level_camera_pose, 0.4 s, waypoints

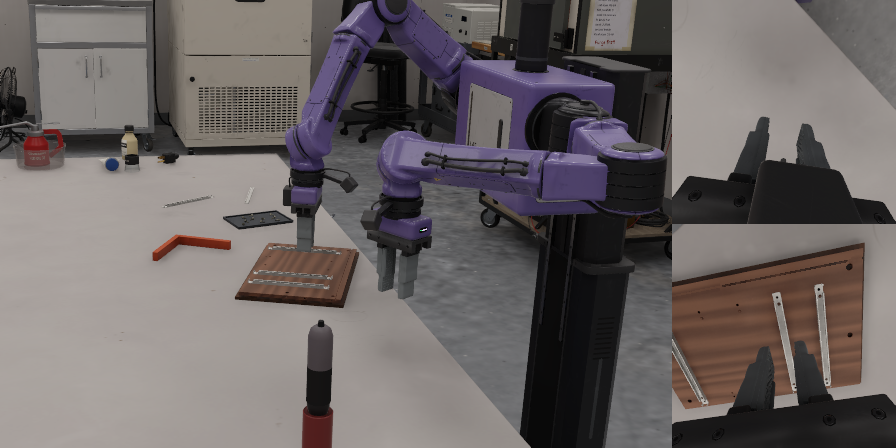R -40 580 1752, 0 100 0, -12 0 -99, 24. L 116 525 1381, 0 100 0, 70 0 -71, 32. Base. Camera 667, 1 29 96, 100 -4 0
R490645688500600500488500401024 L529631595500600500570500429032 B500500500

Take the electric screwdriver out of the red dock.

R490643688500600500488500401024 L529631595499600500570500429032
